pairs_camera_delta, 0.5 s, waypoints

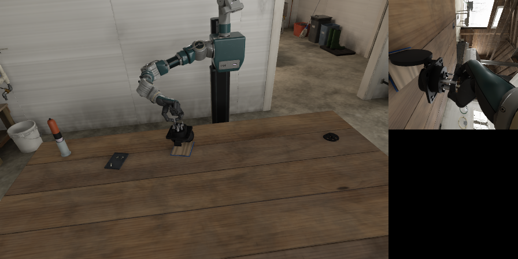R -89 -36 1118, 22 94 -27, 97 -22 6, 0, tips 18 35 106, 19 56 107, 7 45 63, -10 43 56, -22 42 51. Base. Camera 761, -6 -83 -56

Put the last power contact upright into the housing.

position x=+0 y=+11 z=+7 rotation rx=+8.2 ry=-3.1 rz=+3.0 thumb thumb_x=+1 thumb_y=+6 thumb_z=-3 index index_x=+1 index_y=-5 index_z=-3 middle middle_x=+0 middle_y=+0 middle_z=+0 ring ring_x=+0 ring_y=+0 ring_z=+0 little little_x=+1 little_y=+0 little_z=+1 | base forward=+0 left=+0 turn_left=+0.0
